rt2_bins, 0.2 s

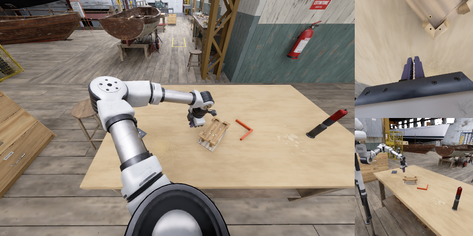R 711 -85 135, 21 16 -96, -93 -27 -25, 6. Base. Head 0 46. Camera 250 0 670, 69 0 -72, 0 -100 0

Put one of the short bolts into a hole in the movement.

0 122 99 126 140 149 112 255 128 128 128 128 128
